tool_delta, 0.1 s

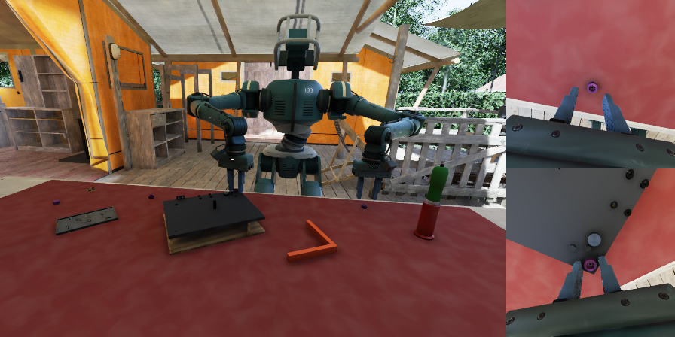R -54 303 744, 0 100 0, -89 0 46, 27. L 400 323 744, 0 100 0, -99 0 13, 40. Base. Camera 370, 1 30 95, 100 -2 0

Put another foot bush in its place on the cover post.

R500500500500500500499 L501501504
